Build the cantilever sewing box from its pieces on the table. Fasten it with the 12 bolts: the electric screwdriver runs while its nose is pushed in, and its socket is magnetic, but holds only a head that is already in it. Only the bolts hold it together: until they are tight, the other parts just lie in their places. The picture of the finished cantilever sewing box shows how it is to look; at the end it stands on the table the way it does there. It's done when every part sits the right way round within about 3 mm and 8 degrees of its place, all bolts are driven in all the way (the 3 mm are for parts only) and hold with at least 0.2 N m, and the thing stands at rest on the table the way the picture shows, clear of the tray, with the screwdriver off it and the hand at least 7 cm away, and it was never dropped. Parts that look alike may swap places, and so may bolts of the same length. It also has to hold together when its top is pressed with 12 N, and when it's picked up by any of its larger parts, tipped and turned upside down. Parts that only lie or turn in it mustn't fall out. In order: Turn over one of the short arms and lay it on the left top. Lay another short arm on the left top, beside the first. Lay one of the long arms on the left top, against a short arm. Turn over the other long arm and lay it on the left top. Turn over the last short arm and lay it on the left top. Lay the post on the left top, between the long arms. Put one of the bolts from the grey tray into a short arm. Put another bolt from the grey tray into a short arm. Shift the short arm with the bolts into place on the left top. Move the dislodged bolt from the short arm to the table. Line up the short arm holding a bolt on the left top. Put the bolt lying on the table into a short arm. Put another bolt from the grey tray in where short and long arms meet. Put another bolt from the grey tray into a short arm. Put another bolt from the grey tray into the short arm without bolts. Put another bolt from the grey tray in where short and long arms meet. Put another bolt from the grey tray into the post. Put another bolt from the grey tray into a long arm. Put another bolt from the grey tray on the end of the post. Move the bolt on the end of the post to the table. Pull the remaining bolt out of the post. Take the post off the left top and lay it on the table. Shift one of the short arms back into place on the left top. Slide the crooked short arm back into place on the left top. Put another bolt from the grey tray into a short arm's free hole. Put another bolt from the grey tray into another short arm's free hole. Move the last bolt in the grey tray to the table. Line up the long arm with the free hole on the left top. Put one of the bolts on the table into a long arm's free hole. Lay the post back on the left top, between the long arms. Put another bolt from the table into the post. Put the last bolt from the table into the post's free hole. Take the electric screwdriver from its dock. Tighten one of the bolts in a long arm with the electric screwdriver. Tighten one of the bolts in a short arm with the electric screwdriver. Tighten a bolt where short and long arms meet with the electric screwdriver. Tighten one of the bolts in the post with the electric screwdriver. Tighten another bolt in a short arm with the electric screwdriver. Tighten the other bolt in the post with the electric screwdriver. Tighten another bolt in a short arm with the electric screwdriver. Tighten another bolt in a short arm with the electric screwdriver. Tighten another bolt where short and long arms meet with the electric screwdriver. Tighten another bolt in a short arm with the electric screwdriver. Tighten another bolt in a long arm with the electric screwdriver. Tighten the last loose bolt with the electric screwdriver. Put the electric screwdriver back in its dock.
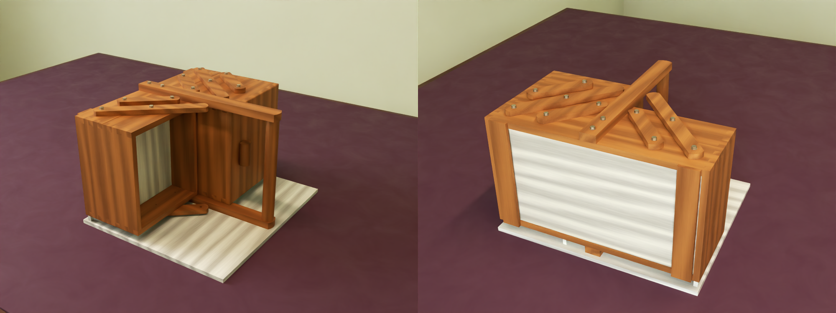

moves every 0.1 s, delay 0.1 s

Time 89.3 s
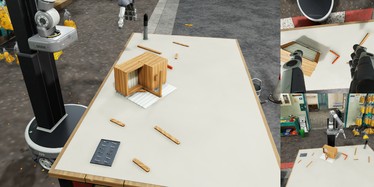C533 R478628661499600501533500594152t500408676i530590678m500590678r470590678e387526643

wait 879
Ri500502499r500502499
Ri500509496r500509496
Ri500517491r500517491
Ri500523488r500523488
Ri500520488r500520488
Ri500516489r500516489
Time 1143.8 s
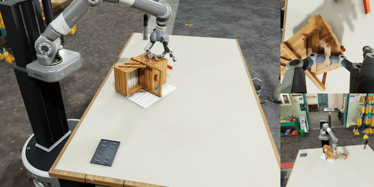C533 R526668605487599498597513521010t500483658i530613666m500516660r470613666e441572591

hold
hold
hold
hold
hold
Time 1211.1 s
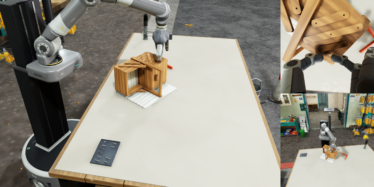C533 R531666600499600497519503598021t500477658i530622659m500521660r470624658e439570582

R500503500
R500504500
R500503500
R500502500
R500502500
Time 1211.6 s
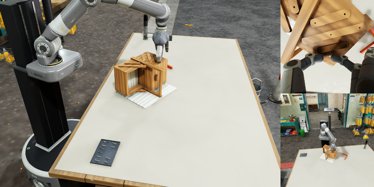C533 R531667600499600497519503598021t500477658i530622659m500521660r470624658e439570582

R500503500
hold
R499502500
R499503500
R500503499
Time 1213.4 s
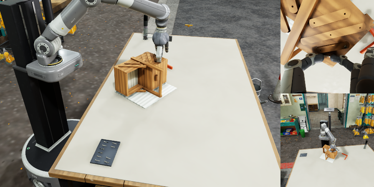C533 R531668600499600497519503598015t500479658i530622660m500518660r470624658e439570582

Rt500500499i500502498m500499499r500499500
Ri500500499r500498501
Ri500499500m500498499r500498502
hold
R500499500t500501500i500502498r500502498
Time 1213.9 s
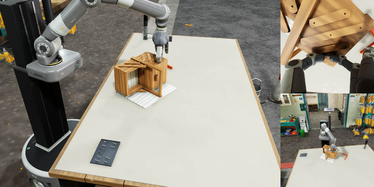C533 R531668600499600497519503598013t500480657i530618663m500516659r470618663e439570582

R500498500r500501499
R500496500
R500495500
R500493500r500502498
R500491500
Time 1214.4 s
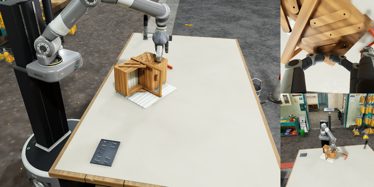C533 R531667600499600497519503598013t500480658i530615665m500516659r470617664e439570582

R500492500
hold
hold
hold
hold
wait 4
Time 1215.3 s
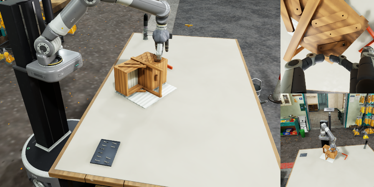C533 R531664600499600497519503598013t500480658i530615665m500516659r470615665e439570582

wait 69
R499499499
R499497499
R500496500
R500493499
R500489498500501500500
R499486494500505500500
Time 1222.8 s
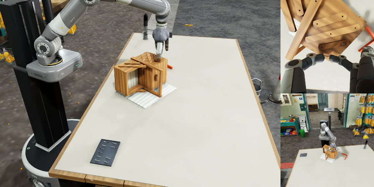C533 R531662600499600497519503598013t500480658i530615665m500516659r470615665e438569582

R499485489500509500500
R499488481501514500500
R499491473501520500500
R499495468501525500500
R499498466501528500500
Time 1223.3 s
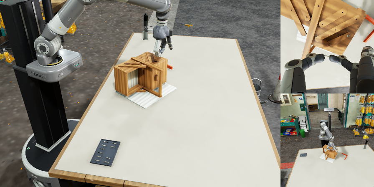C533 R531655590499600498545502589013t500480658i530615665m500516659r470615665e435567580

R499500464500529500500
R499500462500529499500
R499501462501530499500
R498501463501529499500
R498504463500529499500
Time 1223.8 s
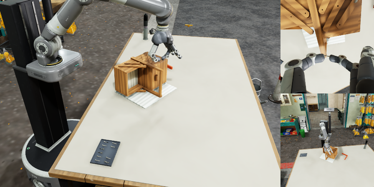C533 R530655569499600501587500550013t500480658i530615665m500516659r470615665e434566575

R498506463500529499500
R498512464500527499500
R498518466500526499500
R498525469500525499500
R499532470499524499500
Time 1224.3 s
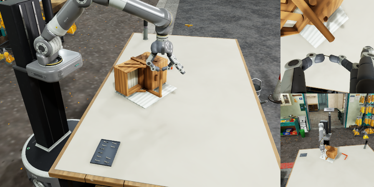C533 R530662549501600501600499498013t500480658i530615665m500516659r470615665e435568570

R500536471499523499500
R500539473500521499500
R500540474500520498500
R500542476499519498500
R499543479499516499500
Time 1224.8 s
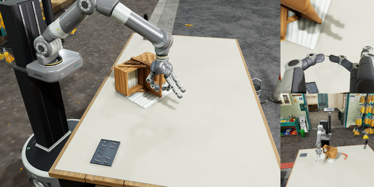C533 R530683533502600499590497456013t500480658i530615665m500516659r470615665e441576565

R499543482499513499500
R499540486499510499500
R499536492500507499500
R499528495500505499500i500505496m500499501
R499521496
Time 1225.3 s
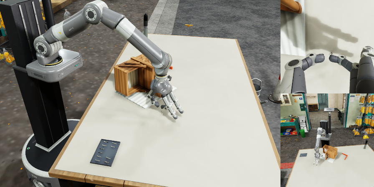C533 R529706525503600498578497438012t500481658i530615665m500515659r470615666e448586560

R500491501500498500500
Rt500501500m500499500
R500491502
Rt500502500
Rm500499500
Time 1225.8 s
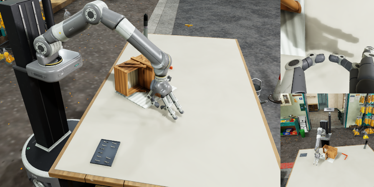C533 R529705525503600498579497439010t500481658i530617664m500514659r470615666e448587560

hold
Rm500499500
Rt500501500m500499500
hold
Rm500499500
hold
Rt500501500m500499500
hold
Rm500499500
Rt500501500
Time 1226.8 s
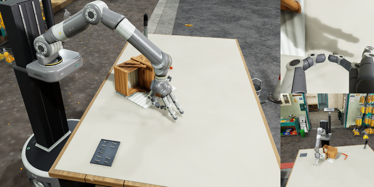C533 R529705525503600498579497439005t500484658i530617664m500512659r470615666e448587560

Rm500499500
hold
Rt500501500m500499500
hold
Rt500501499
Rt500501499m500499500
hold
Rt500501500
hold
hold
Rt500501500
hold
Rm500499500
hold
hold
hold
Rt500501500
hold
hold
hold
Rm500499500
hold
hold
hold
hold
Rt500501500
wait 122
R500499500
R500498500
R500496500
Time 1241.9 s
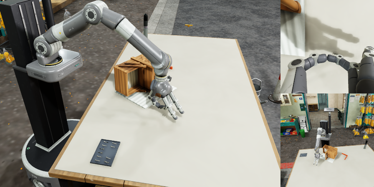C533 R529705525503600498579497439000t500487657i530617664m500509659r470615666e448587560

R500491500500498500500
R500487500500494500500i500503497r500505496
R501482498500489500500i500504497
R502478497500484501500t500498500i500505496m500502500r500505496
R503477496499478501500t500497501i500509492m500504501r500505496
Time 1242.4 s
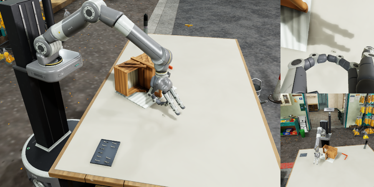C533 R529697525503600498586497449000t500487657i530617664m500509659r470616664e446584560

R503479496497474500500i500505496m500504501r500505496
R503485496496473500500i500504496r500505496
R502492496495472499500t500499500i500503497r500505495
R502503497495472498500m500501500
R502512496495472497500r500504496
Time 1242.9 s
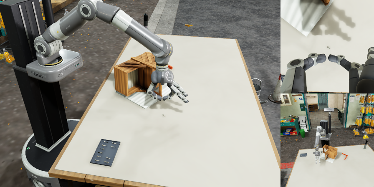C533 R531690523506600493600494499005t500485658i530624658m500513660r470621660e442580558

R502519495495472496500
R502523496495472495500
R502524496496474495500
R502523496497476495500r500505496
R502521496498481495500
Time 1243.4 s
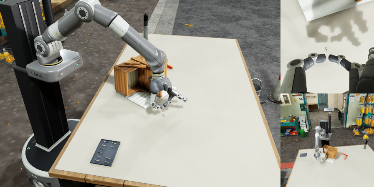C533 R532701521517598491585490551006t500485658i530625657m500513660r470621660e440580553

R501518497498487496500
R501512498499493498500r500501499
R500507500500497499500
R499503500
R499501500
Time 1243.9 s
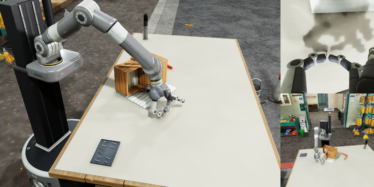C533 R533708520523597493574487566006t500485658i530625657m500513660r470625656e439583547

R500500500500500500500
hold
hold
R500500500
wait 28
R500500500500501500500
R499502501500504500500
R498504502500508500500
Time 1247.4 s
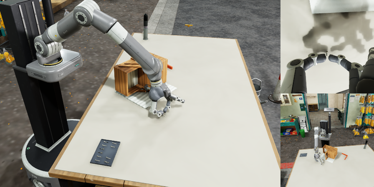C533 R533709520523597492575487565006t500485658i530625657m500513660r470625656e439583547

R498505501500507500500
R500504500500503500500
R500504500
R500504500
R500503500
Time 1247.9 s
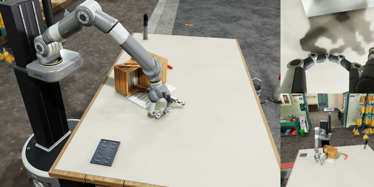C533 R532711520523597491580487559006t500485658i530625657m500513660r470625656e441584549

R500502500
R500502500
R500503500
R500503500
R500500500
Rt500499501
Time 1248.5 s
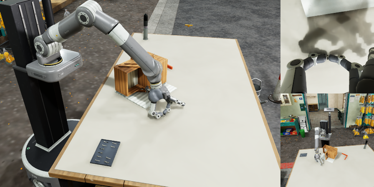C533 R532712520523597490580487559005t500485657i530625657m500513660r470625656e441585549

Rt500499501
hold
hold
hold
hold
Rt500498502
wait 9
Rt500498501
hold
hold
hold
hold
hold
hold
hold
R499501498
hold
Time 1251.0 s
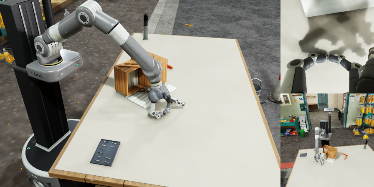C533 R532712520523597491580487559006t500484658i530625657m500513660r470625656e441585549

R499501498t500499501m500499500
R499501498t500504500m500495500
hold
Rt500504500m500495500
Rt500501501m500499500
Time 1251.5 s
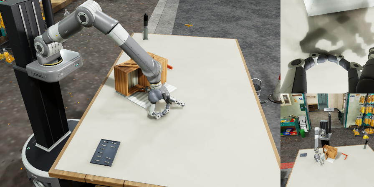C533 R531712519523597491580487559000t500487658i530625657m500510661r470625656e441585548

Rt500500499i500498502m500497498r500498502
Rt500501498i500493506m500496497r500494505
R500500501t500502498m500495497r500493506
R500498500i500492506r500493506
R500495500i500492506r500492506
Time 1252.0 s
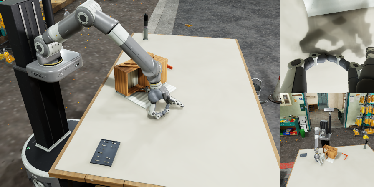C533 R531712520522597491580487559000t500487657i530619662m500509660r470620661e441585548

R500493500i500492506r500493505
R500491500i500492505
R500489500i500494504r500495503
R500489500i500495503r500495503
R500490500i500497502r500495503
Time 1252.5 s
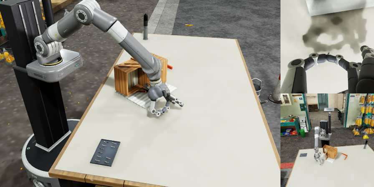C533 R532707520523597490580487559000t500487657i530608669m500508659r470611668e439582549

R500493500r500496503
hold
Rr500498501
Rr500499500
hold
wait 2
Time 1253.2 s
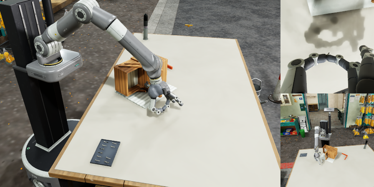C533 R532705520523597491580487559000t500487657i530606671m500508659r470606671e438581549

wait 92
Rt500502499
Ri500501500r500501500
R500498501i500502499m500498499r500502499
R500495501i500502498r500503498
R500491502i500502498r500503498
R499483506500500501500i500503498r500503498
R498474511499500503500i500504498r500503498
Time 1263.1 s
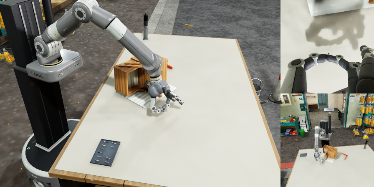C533 R532703520523597491580487559000t500487658i530607670m500508659r470608669e438580550

R498465516499501504500
R498459519499501504500r500502499
R499455521499500504500i500501499
R499454522499500505500r500501499
R499456525499501506500
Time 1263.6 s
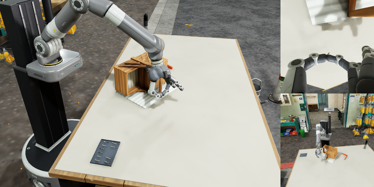C533 R531683529517598489581493559000t500487658i530611667m500508659r470612667e433570558

R499460528499501507500
R500463533498501508500
R500467537498501509500r500501500
R499469541498501510500
R497472542498501510500
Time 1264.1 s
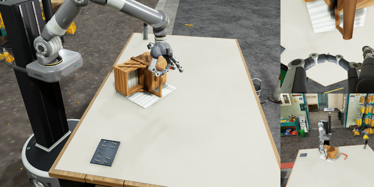C533 R530662546505599486582504558000t500487658i530612667m500508659r470612666e432566570

R497477544498501510500
R497482547497501511500
R498487549497500512500
R498490550497500512500
R497495548497500511500
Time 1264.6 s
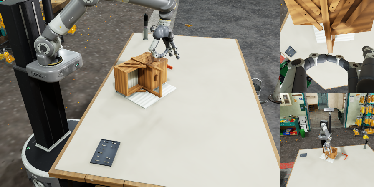C533 R528649571486597482580522556000t500487658i530612667m500508659r470613667e439570583

R496500545498500510500
R497508538498500509500
R498516528498500507500
R499523517499500505500
R500524508
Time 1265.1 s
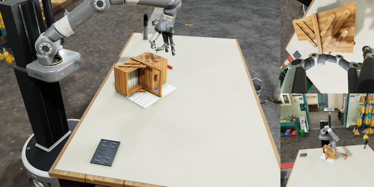C533 R527651593470593477575538555000t500487657i530612667m500508659r470613667e449582595

R501519503
R501513501
R500507500
R500503499500500500500
R500500500
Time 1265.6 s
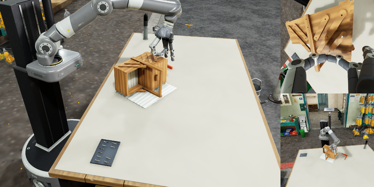C533 R527660596468592477574539555000t500487657i530612667m500508659r470613667e451586596

hold
hold
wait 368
R499502500
R498504500
R498503500
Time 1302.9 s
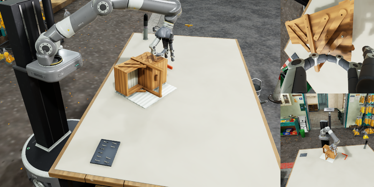C533 R527661596468592477574539555000t500487657i530612667m500508659r470613667e451586596

R499501500
hold
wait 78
R500501500
R500502500
R500503500
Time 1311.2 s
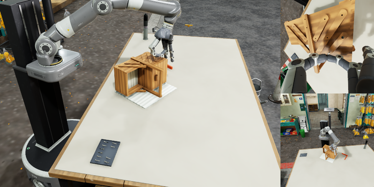C533 R526662596468592477574539555000t500487657i530612667m500508659r470613667e451585596

hold
R499501500
hold
hold
Rt500501500
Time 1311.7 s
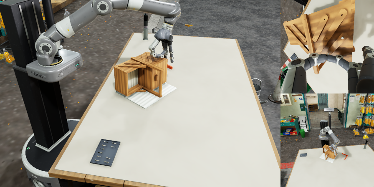C533 R526663596468592477574539555000t500487657i530612667m500508659r470613667e451585596

hold
hold
Rm500499500
hold
hold
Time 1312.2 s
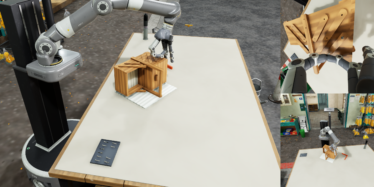C533 R526663596468592477574539555000t500487658i530612667m500508659r470613667e451585596

hold
hold
hold
hold
Rt500501499
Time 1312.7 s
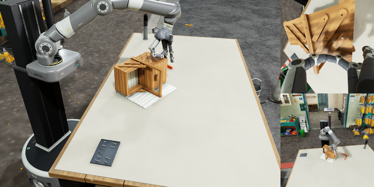C533 R526663596468592477574539555000t500487658i530612667m500507659r470613667e451585596

hold
hold
hold
hold
hold
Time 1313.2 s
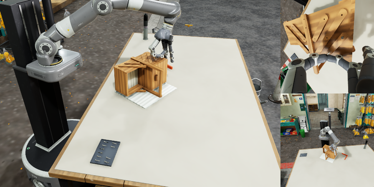C533 R526663596468592477574539555000t500487657i530612667m500507659r470613667e451585596

R500498499
R500496499
R500496500
hold
hold
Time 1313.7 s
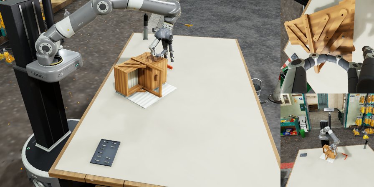C533 R526662596468592477574539555000t500487657i530612667m500507659r470613667e451585596

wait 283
R500501499
R500502499
R500502499
hold
hold
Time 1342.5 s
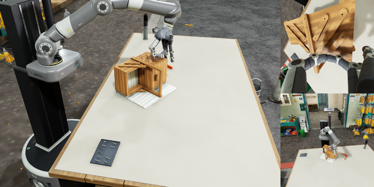C533 R526662595468592477574539555000t500487657i530612667m500507659r470613667e451585596

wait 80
R500502500
hold
hold
hold
Rm500498499
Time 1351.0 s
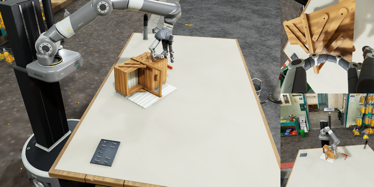C533 R526663596468592477574539555000t500488657i530612667m500508660r470613667e451585596

hold
hold
hold
hold
hold
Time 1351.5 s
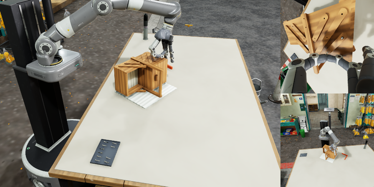C533 R526663596468592477574539555000t500488657i530612667m500507660r470613667e451585596

hold
hold
hold
hold
Rt500501500
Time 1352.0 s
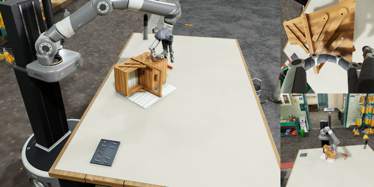C533 R526663596468592477574539555000t500488657i530612667m500507660r470613667e451585596

hold
hold
hold
hold
hold
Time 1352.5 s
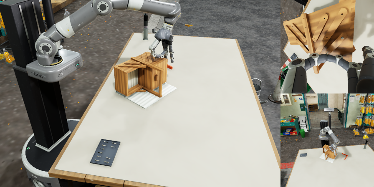C533 R526663596468592477574539555000t500488657i530612667m500507660r470613667e451585596

hold
R500498500
R500496500
hold
hold
